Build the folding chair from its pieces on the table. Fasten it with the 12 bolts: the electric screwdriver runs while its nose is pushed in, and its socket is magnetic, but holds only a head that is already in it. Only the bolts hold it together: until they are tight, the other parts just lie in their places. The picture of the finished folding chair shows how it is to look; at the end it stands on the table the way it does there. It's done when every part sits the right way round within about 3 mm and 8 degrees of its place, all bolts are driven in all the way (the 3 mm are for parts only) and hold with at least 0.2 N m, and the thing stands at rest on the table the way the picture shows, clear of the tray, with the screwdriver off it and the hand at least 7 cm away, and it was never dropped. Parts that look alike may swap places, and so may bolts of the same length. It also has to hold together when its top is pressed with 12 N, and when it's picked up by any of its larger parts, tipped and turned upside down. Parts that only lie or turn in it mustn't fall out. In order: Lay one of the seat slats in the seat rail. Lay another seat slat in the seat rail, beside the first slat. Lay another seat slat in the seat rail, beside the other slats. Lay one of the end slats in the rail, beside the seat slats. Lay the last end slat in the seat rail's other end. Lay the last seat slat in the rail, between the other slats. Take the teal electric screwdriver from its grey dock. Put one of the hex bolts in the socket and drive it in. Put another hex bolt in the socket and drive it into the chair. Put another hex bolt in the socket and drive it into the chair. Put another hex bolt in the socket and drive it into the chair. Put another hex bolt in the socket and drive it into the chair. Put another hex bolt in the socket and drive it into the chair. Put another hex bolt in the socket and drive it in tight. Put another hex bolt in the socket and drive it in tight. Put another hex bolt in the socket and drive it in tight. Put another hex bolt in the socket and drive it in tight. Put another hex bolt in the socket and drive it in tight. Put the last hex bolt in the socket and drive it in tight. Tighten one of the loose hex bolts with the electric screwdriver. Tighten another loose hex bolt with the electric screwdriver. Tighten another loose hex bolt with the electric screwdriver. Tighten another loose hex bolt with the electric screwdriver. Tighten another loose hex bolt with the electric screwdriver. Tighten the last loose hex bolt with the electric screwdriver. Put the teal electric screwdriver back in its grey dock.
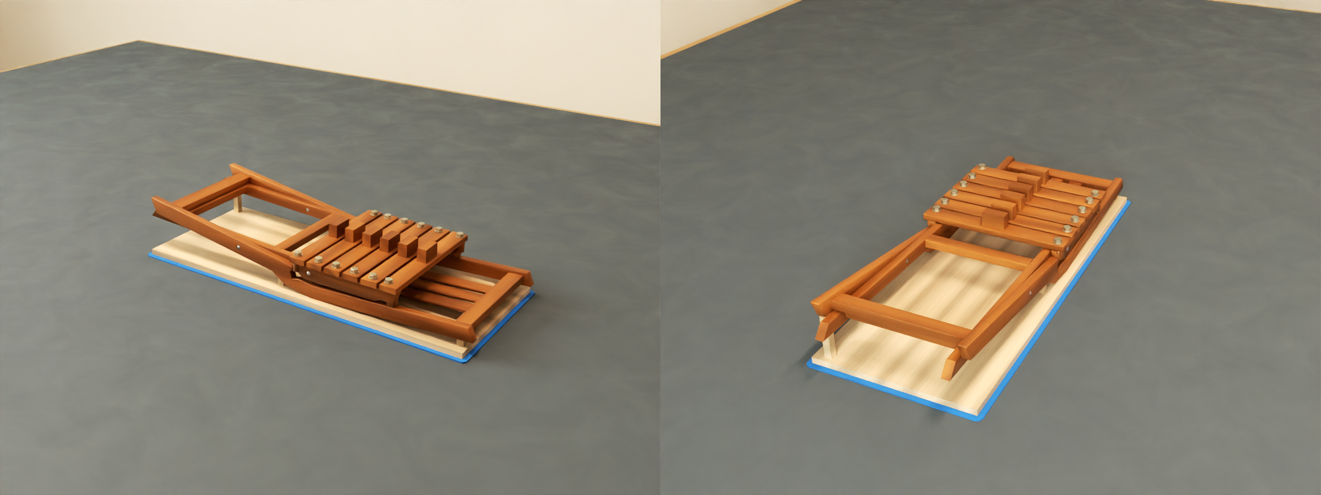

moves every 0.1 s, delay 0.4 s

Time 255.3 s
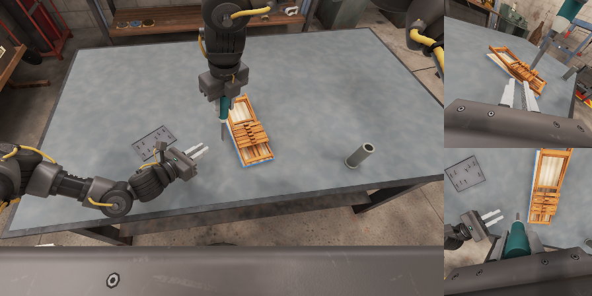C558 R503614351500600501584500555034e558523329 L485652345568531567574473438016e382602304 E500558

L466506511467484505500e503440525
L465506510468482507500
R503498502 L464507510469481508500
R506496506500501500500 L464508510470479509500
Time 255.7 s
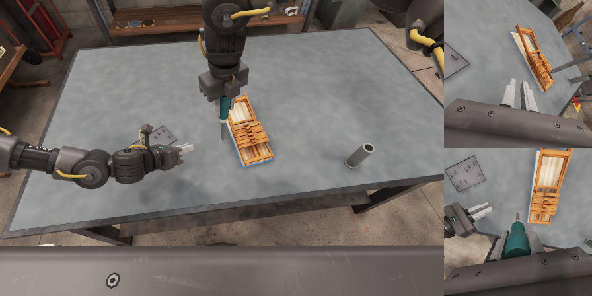C558 R503614351500600501584500555034e558523329 L472654348557560555582453467013e374581309 E500558

R514500514500502500500 L464510510472478511500
R522506522500503500500 L466511510473477512500
R527513527500503500500 L467512510475476513500e534482523
R526518528501503500500e512512505 L469513510476476515500
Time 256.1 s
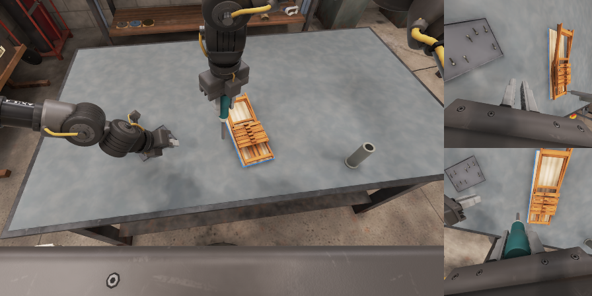C558 R504613352500600501584500555034e558523329 L458656353539584538589455508013e378563317 E500558

R519520521501503500500 L472515509479477515500e534506519
R512518512501503500500 L478515508483480513500
R506518503 L485520502489486509500
R501511501 L494514502495494505500
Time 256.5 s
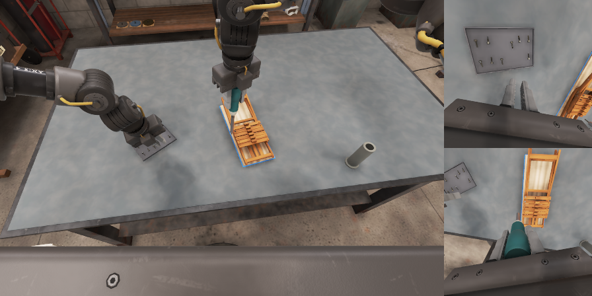C558 R513615361500600501586500551034e563525330 L445660356515598515586479547013e390554325 E500558

R500507499e498502503 L499511499
R500503499 L500505500
hold
hold
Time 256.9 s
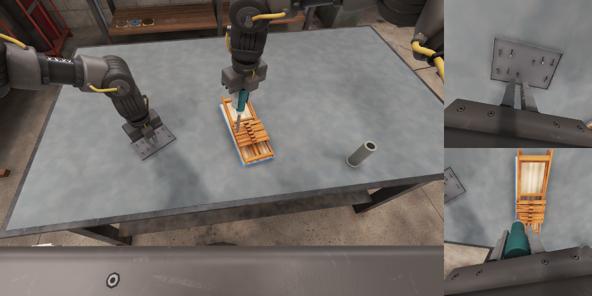C558 R516622364500600502587500549034e565530331 L439666358501600501576499565013e398559329 E500558

hold
hold
hold
hold
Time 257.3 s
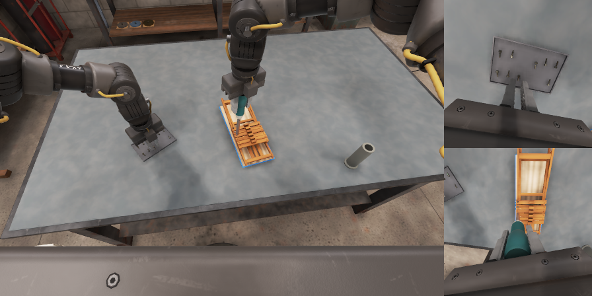C558 R516625364500600502587499549034e564532332 L439669358500600500576500565013e400562330 E500558

hold
hold
hold
hold
hold
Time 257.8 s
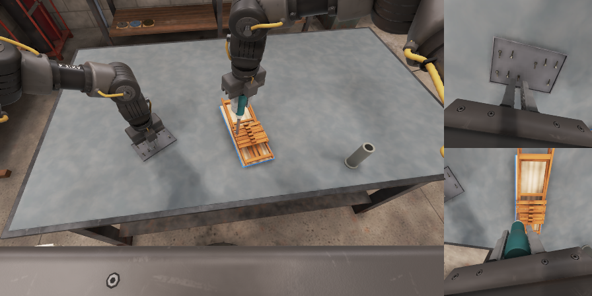C558 R516625364500600502587500549034e565532332 L439669358500600501576499565013e400562329 E500558

hold
hold
hold
hold
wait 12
